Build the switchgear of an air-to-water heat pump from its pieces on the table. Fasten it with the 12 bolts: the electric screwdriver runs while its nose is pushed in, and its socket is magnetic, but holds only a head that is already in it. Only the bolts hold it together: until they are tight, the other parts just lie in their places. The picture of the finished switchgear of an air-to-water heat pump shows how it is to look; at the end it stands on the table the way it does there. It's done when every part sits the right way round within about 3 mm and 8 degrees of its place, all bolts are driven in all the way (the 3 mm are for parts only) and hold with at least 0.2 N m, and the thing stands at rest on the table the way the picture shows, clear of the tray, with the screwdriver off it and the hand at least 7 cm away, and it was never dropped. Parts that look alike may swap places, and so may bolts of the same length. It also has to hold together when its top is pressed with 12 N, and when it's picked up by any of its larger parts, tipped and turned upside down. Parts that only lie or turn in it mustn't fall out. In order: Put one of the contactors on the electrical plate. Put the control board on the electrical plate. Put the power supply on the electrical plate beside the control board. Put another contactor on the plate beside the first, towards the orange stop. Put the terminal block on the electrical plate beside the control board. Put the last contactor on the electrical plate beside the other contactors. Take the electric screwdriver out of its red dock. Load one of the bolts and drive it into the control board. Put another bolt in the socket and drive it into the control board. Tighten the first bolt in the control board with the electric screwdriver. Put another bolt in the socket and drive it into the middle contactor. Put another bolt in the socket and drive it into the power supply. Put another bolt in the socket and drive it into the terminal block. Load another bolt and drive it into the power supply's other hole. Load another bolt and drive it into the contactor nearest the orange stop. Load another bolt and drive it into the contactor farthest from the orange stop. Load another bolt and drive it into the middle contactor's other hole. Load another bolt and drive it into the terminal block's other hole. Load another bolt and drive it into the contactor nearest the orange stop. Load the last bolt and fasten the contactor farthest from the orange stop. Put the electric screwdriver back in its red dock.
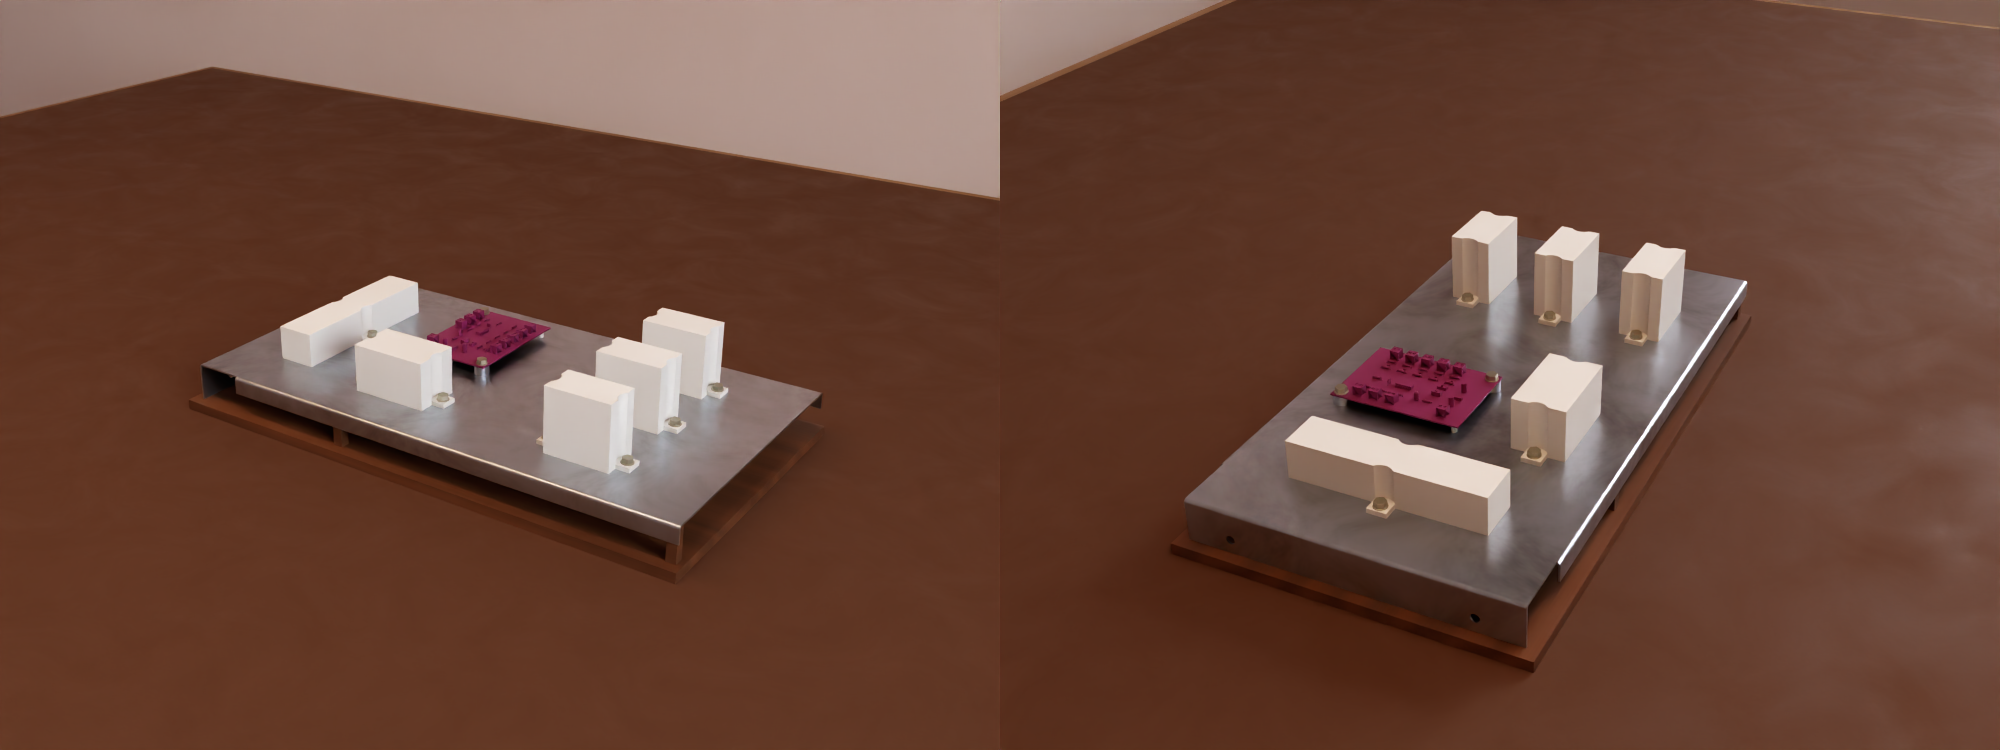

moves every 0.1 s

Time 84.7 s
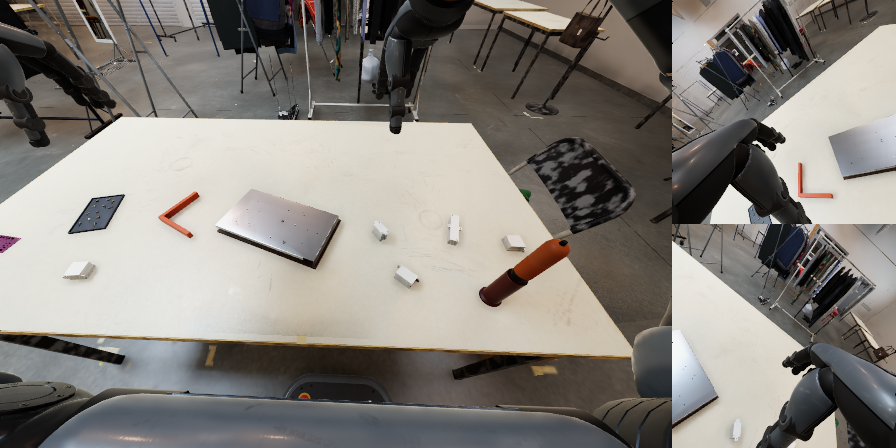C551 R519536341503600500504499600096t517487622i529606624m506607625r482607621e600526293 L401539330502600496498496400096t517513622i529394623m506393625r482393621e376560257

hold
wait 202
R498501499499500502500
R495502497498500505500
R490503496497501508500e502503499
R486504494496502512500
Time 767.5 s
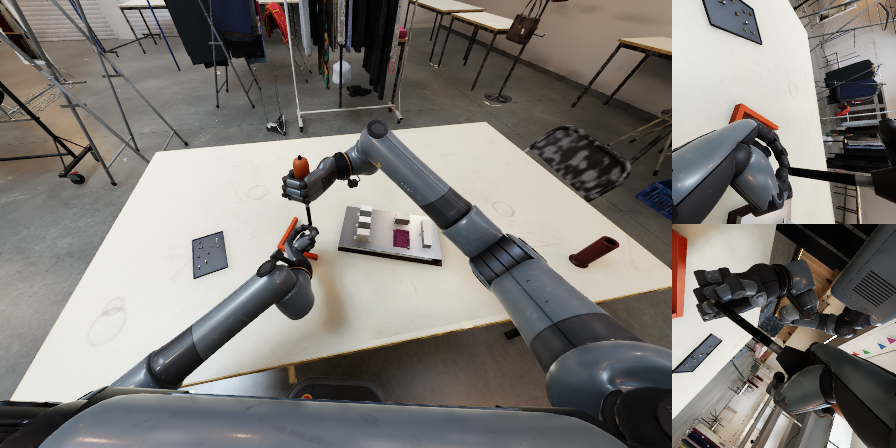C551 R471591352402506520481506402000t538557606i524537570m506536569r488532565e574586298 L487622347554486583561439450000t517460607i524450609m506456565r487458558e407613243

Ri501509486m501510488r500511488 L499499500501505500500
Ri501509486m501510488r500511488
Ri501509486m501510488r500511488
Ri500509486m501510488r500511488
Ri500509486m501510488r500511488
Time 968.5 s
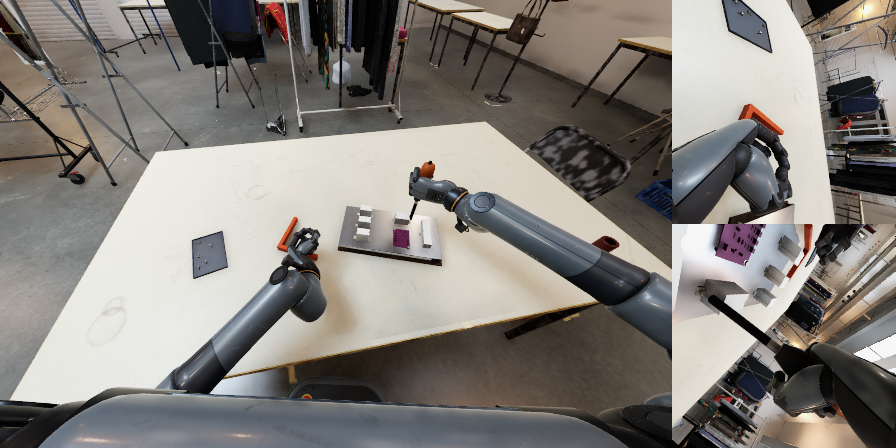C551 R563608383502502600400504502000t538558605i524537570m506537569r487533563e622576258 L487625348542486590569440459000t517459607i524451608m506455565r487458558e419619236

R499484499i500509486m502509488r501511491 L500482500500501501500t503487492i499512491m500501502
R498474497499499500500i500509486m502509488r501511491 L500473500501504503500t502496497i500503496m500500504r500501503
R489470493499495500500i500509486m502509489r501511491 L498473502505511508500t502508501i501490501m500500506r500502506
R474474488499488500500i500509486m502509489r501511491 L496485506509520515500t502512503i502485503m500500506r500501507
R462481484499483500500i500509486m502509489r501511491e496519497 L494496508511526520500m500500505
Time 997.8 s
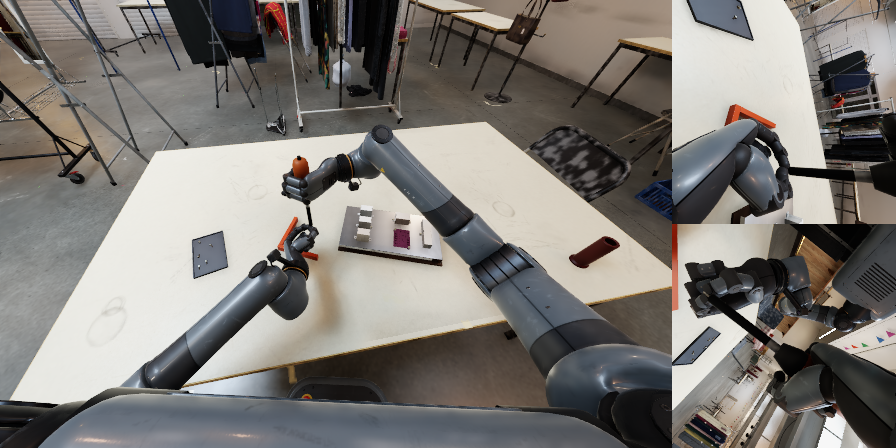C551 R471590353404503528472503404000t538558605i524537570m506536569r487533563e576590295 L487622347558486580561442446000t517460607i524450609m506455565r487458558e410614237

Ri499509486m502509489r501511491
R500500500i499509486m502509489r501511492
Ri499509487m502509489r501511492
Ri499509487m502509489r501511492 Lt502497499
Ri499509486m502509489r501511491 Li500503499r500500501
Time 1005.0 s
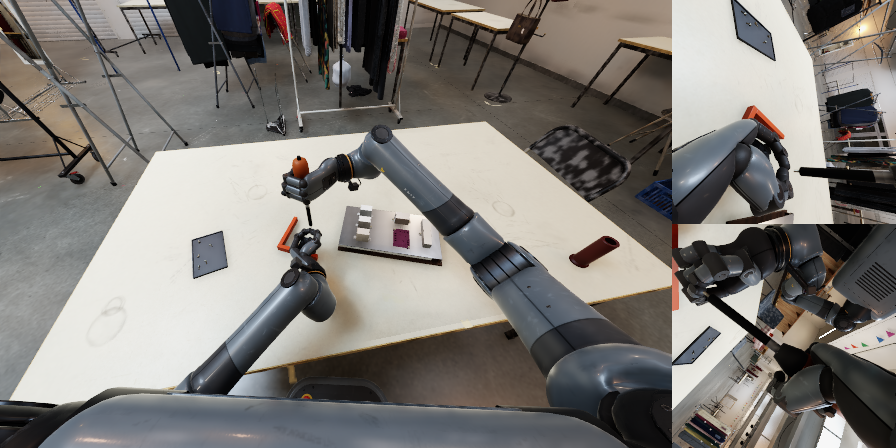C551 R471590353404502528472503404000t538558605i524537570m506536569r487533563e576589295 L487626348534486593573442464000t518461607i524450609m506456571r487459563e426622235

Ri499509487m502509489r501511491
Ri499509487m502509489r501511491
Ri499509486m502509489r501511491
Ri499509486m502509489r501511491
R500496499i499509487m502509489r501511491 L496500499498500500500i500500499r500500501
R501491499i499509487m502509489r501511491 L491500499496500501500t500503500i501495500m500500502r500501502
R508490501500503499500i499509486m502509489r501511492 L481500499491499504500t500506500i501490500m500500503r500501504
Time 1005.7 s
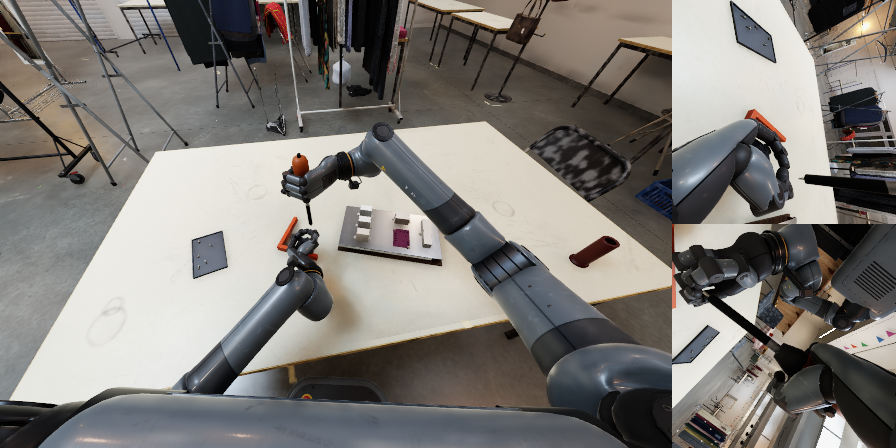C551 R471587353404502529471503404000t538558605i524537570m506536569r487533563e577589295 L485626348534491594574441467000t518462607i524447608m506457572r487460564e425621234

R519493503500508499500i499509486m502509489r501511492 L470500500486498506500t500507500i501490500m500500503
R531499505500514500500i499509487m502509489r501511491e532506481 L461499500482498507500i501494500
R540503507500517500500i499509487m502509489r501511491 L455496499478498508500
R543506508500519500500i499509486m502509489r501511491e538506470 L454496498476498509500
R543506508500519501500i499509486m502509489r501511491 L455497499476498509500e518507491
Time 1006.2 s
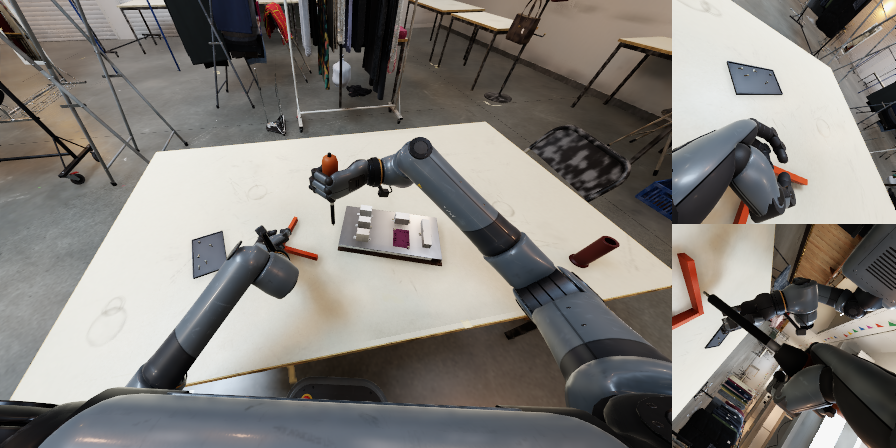C551 R491589357417502555445503417000t538558605i524537570m506536569r487533563e593592285 L462627348529531591583445492004t518468607i525439609m506457574r487460567e415617236

R543507508500519501500i499509486m502509489r501511491 L453498500476498509500e557519481
R545505509500520500500i499509487m502509489r501511491 L448501499475497509500e561517493
R546506509500520500500i499509487m502509489r501511491 L447501499475497509500e537509516
R543508509500520500500i499509487m502509489r501511491 L447503502474497510500
R537512509500518500500i499509486m502509489r501511491e520496472 L447503504474497510500
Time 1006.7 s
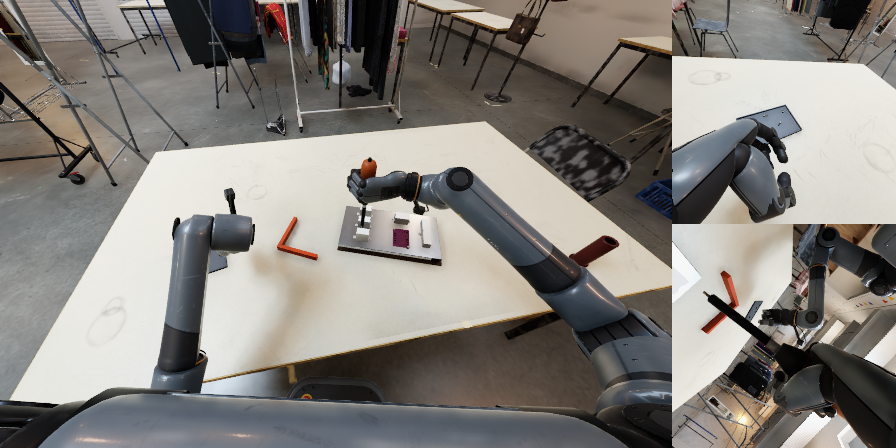C551 R515593362442501582418503442000t538558605i524537570m506536569r487533563e608592267 L434630347517573566591462518004t518468607i525439609m506456574r487460567e434623238

R529515507500514500500i499509486m502509489r501511491 L446502504475497510500e490494540
R520519504500510500500i499509487m502509489r501511491 L448502502475497510500e496494536
R510522501i499509487m502509489r501511491 L450504500475497509500e500494534
R502520499499501500500i499509487m502509489r501511491 L458510499480497508500e505496525
R500516499i499509486m502509489r501511491 L471520499486498506500
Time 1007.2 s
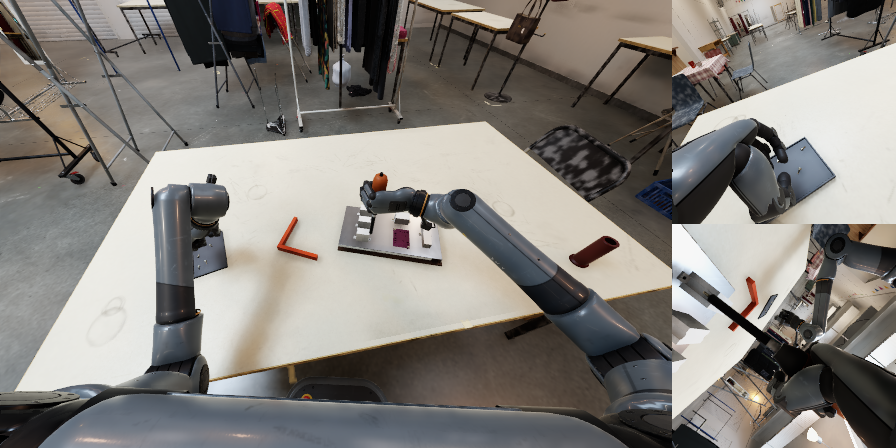C551 R522603364452501588412502452000t538558605i524537570m506536569r487533563e610595259 L409635346503595531593487533004t518468607i525439609m506456574r487460567e431620256

R500511498i499509486m502509489r501511491 L485523499492499504500
R500508498499500500500i499509487m502509489r501511491 L494519499
R500505499i499509487m502509489r501511491 L499512500
R500502500i499509487m502509489r501511491 L500505500500500501500
Ri499509486m502509489r501511491
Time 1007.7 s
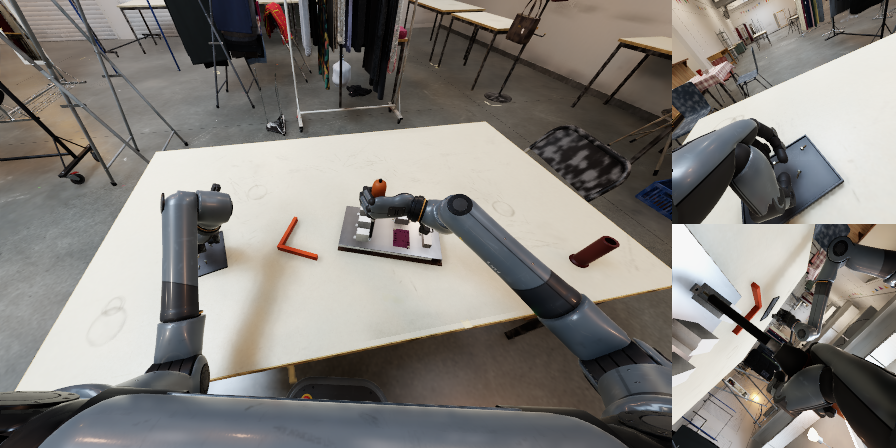C551 R522607363452501588412502452000t538558605i524537570m506536569r487533563e609597258 L406642346500597526594491534004t518468607i525439609m506456574r487460567e431620256

Ri499509486m502509489r501511491
Ri499509487m502509489r501511492
Ri499509487m502509489r501511492
Ri499509487m502509489r501511491
Ri499509486m502509489r501511491
Ri499509486m502509489r501511491
Ri499509487m502509489r501511491
Ri499509487m502509489r501511491
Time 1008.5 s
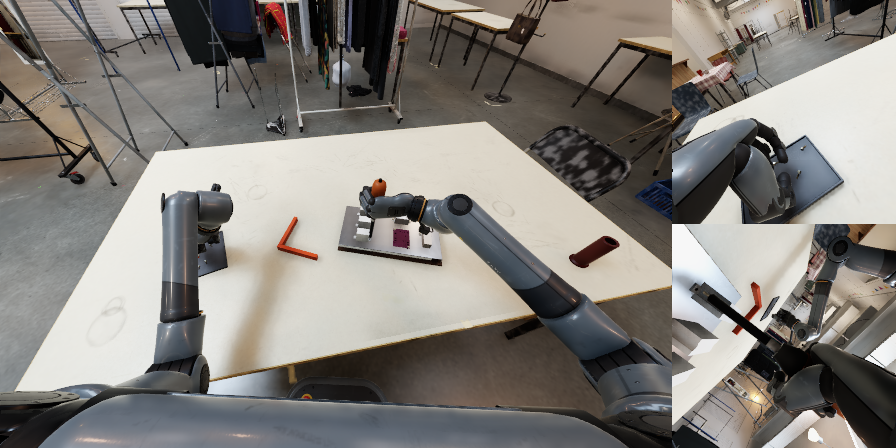C551 R522607363452501588412502452000t538558605i524537570m506536569r487533563e609597258 L406642346500597526594491534004t518468607i525439609m506456574r487460567e431620256

Ri499509487m502509489r501511491
Ri499509486m502509489r501511491
Ri499509486m502509489r501511491
Ri499509487m502509489r501511491
Ri499509487m502509489r501511491
Ri499509487m502509489r501511491
Ri499509487m502509489r501511491
Ri499509486m502509489r501511491
Ri499509486m502509489r501511491
Ri499509487m502509489r501511491
Ri499509487m502509489r501511491
Ri499509487m502509489r501511491
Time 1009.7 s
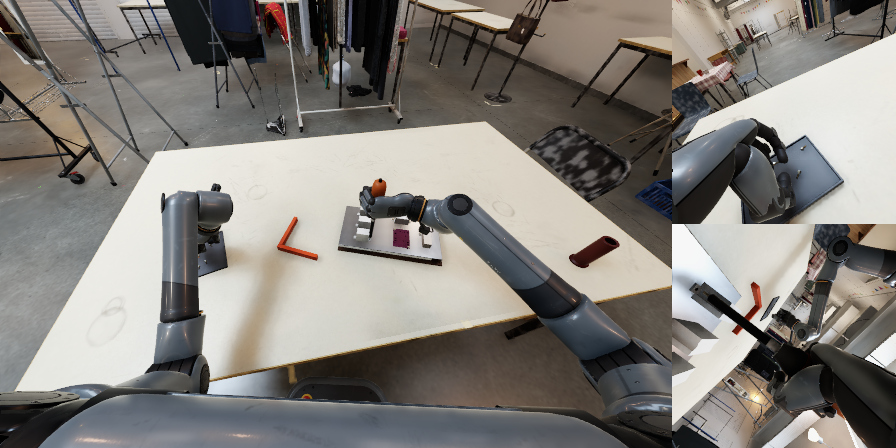C551 R522607363452501588412502452000t538558605i524537570m506536569r487533563e609597258 L406642346500597526594491534004t518468607i525439609m506456574r487460567e431620256

Ri499509487m502509489r501511491
Ri499509486m502509489r501511491
Ri499509486m502509489r501511491
Ri499509487m502509489r501511491
Ri499509487m502509489r501511491
Ri499509487m502509489r501511491
Ri499509487m502509489r501511491
Ri499509486m502509489r501511491
Ri499509486m502509489r501511491
Ri499509487m502509489r501511491
Ri499509487m502509489r501511491
Ri499509487m502509489r501511491
Ri499509487m502509489r501511491
Ri499509487m502509489r501511491
Ri499509486m502509489r501511491
Ri499509486m502509489r501511491
Ri499509487m502509489r501511491
Ri499509487m502509489r501511491
Ri499509487m502509489r501511491
Ri499509487m502509489r501511491
Ri499509486m502509489r501511491
Ri499509486m502509489r501511491
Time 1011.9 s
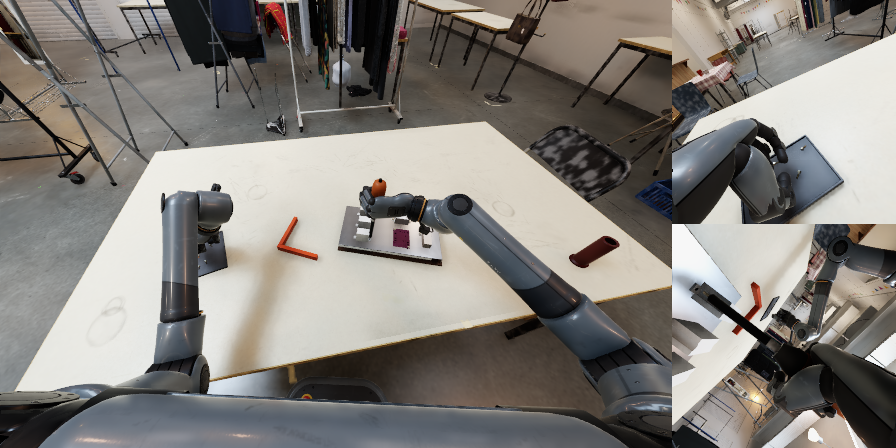C551 R522607363452501588412502452000t538558605i524537570m506536569r487533563e609597258 L406642346500597526594491534004t518468607i525439609m506456574r487460567e431620256

Ri499509487m502509489r501511491
Ri499509487m502509489r501511491
Ri499509487m502509489r501511491
Ri499509487m502509489r501511491
Ri499509486m502509489r501511491
Ri499509486m502509489r501511491
Ri499509487m502509489r501511491
Ri499509487m502509489r501511491
Ri499509487m502509489r501511491
Ri499509487m502509489r501511491
Ri499509486m502509489r501511491
Ri499509486m502509489r501511491
Ri499509487m502509489r501511491
Ri499509487m502509489r501511491
Ri499509487m502509489r501511491
Ri499509487m502509489r501511491
Ri499509487m502509489r501511491
Ri499509486m502509489r501511491
Ri499509486m502509489r501511491
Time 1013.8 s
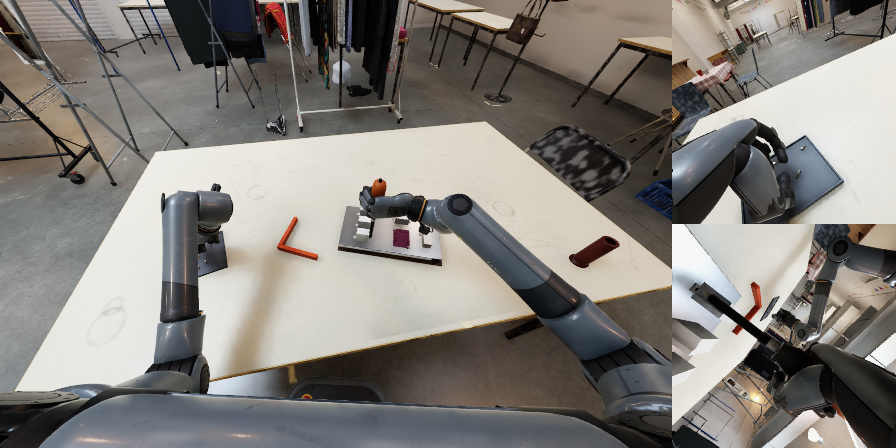C551 R522607363452501588412502452000t538558605i524537569m506536569r487533563e609597258 L406642346500597526594491534004t518468607i525439609m506456574r487460567e432620256

Ri499509487m502509489r501511491 L500499498
R501501500i499509487m502509489r501511491 L500497494499501501500
R501503501499500499500i499509487m502509489r501511491 L500494489497501503500
R500503501i499509486m502509489r501511491 L499489481495502505500
R499502500i499509486m502509489r501511491 L497486473494503507500e496503483
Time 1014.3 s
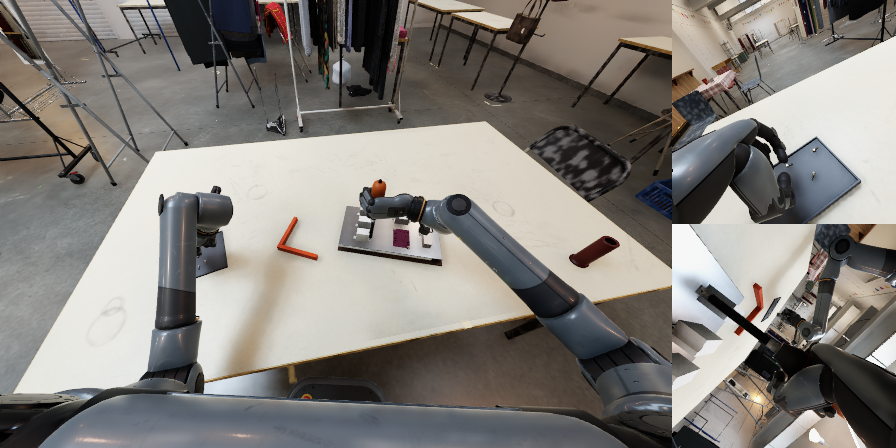C551 R522608364452502588412502452000t538558605i524537569m506536569r487533563e609597258 L405639340495598521595498532004t518468607i525439609m506456574r487460567e430621253

R499501500i499509487m502509489r501511491 L496484464492504509500e500504476
Ri499509487m502509489r501511491 L496489462491504509500e505505473
R500500501i499509487m502509489r501511491 L499502472493503507500
R499501501i499509487m502509489r501511491 L501514484496501504500
R498501501i499509486m502509489r501511491 L500517493498500502500
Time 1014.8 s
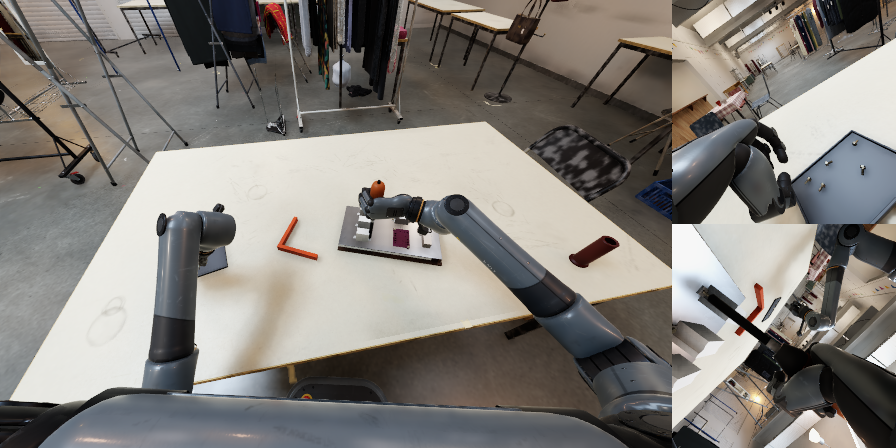C551 R522609364452502588412502452000t538558605i524537570m506536569r487533563e608598259 L404640325484598511596513526004t518468607i525439609m506456574r487460567e431623241

R498500501i499509486m502509489r501511491 L500513498
R498499500i499509487m502509489r501511491 L500506500
Ri499509487m502509489r501511491
Ri499509487m502509489r501511491 L499500500
Ri499509487m502509489r501511491
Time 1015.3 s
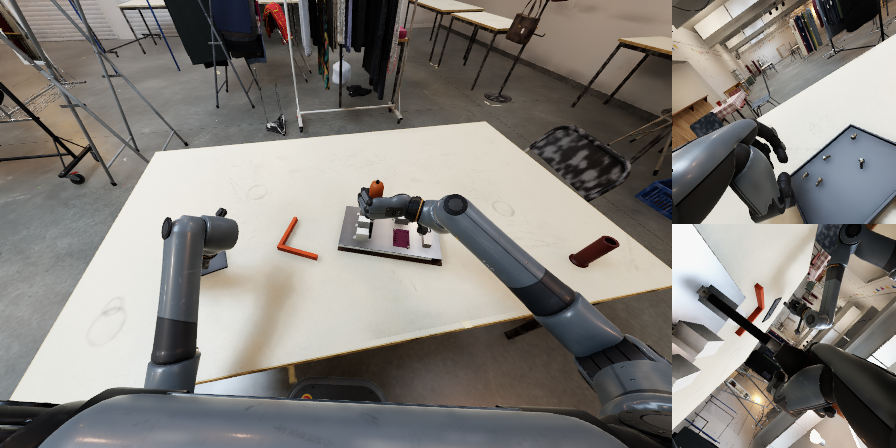C551 R521609364452502588412503452000t538558605i524537569m506536569r487533563e608598259 L404642325484598510596513526004t518468607i525439609m506456574r487460567e432623240

R500501499i499509487m502509489r501511491
R501502498i499509487m502509489r501511491e501500498
Ri499509487m502509489r501511491
Ri499509487m502509489r501511491
Ri499509487m502509489r501511491
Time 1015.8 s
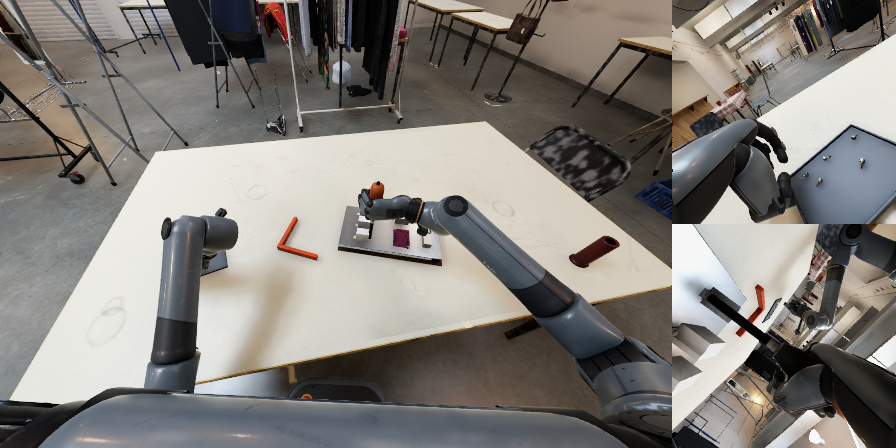C551 R522610364452502588412503452000t538558605i524537569m506536569r487533563e608598259 L404642325484598510596513526004t518468607i525439609m506456574r487460567e432623240

Ri499509487m502509489r501511491
Ri499509487m502509489r501511491
Ri499509487m502509489r501511491
Ri499509487m502509489r501511491
Ri499509487m502509489r501511491
Ri499509487m502509489r501511491
Ri499509487m502509489r501511491
Ri499509487m502509489r501511491
Ri499509487m502509489r501511491
Ri499509487m502509489r501511491
Ri499509487m502509489r501511491
Ri499509487m502509489r501511491
Ri499509487m502509489r501511491
Ri499509487m502509489r501511491
Ri499509487m502509489r501511491
Ri499509487m502509489r501511491
Ri499509487m502509489r501511491
Ri499509487m502509488r501511491
Ri499509487m502509488r501511491
Ri499509487m502509489r501511491
Ri499509487m502509489r501511492
Ri499509487m502509489r501511492
Ri499509487m502509489r501511491
Ri499509487m502509489r501511491
R500500500i499509487m502509489r501511491 L501501501501499500500
R500502501i499509487m502509489r501511491 L502504505502497499500
R500503501i499509487m502509489r501511491 L504506510503494498500
R500503501i499509487m502509489r501511491 L505509515503491497500
